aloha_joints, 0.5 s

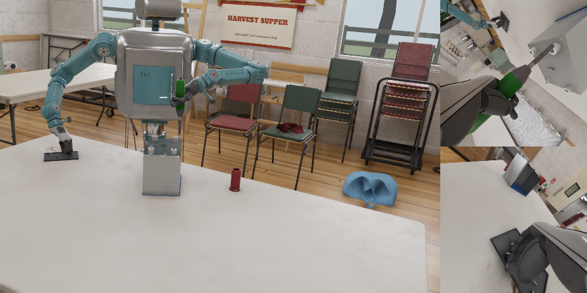R joints -30 51 4 101 85 -35 -57, 298 -386 760, 5 4 -100, 78 62 7, 0, tips 17 37 106, 19 54 108, 7 44 72. L joints 73 58 -80 118 34 -18 -49, 557 130 1097, 97 -16 -19, 19 96 20, 0, tips 18 -62 117, 22 -67 124, 5 -38 120. Torso joints 351. Base. Camera 2086 132 1459, -94 10 -33, 9 99 7
[1.278, 1.014, -1.389, 2.067, 0.592, -0.319, -0.857, 0.00, 0.018, -0.062, 0.117, 0.022, -0.067, 0.124, 0.005, -0.038, 0.120, -0.523, 0.894, 0.074, 1.768, 1.488, -0.603, -0.990, 0.00, 0.017, 0.037, 0.106, 0.019, 0.054, 0.108, 0.007, 0.044, 0.072, 0.351, 0.000, 0.000, 0.000]

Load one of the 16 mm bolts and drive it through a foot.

[1.287, 1.014, -1.394, 2.068, 0.603, -0.324, -0.858, 0.00, 0.021, -0.077, 0.108, 0.021, -0.051, 0.119, 0.005, -0.033, 0.117, -0.521, 0.891, 0.072, 1.763, 1.490, -0.602, -0.997, 0.00, 0.018, 0.039, 0.105, 0.020, 0.052, 0.107, 0.007, 0.044, 0.069, 0.351, 0.000, 0.000, 0.000]
